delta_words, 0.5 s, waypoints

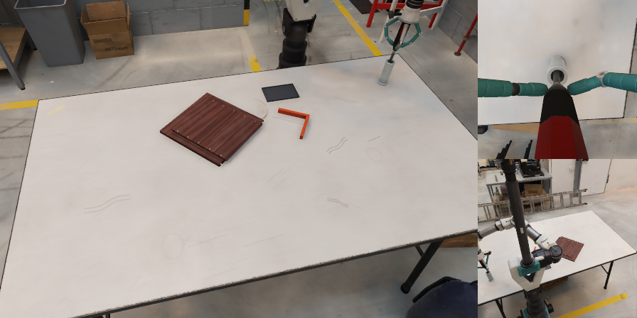R 675 861 1361, -2 100 0, 36 1 93, 27, tips 0 -20 167, 18 10 167, -16 10 167. Base. Camera 1783, 1 76 66, 100 -1 0

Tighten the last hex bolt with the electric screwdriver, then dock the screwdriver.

R left 2 up 60 away 1 tipright 1 close 14t500505497i493495496m505497497 B500501500
